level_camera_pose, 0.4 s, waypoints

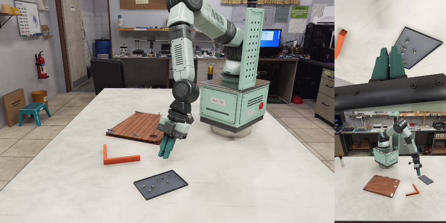R -8 420 768, -32 93 -20, 85 19 -49, 8. Camera 487, 0 33 94, 100 -1 0
R498605442468593480585519451008

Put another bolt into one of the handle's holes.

R502607434472593476566500425009
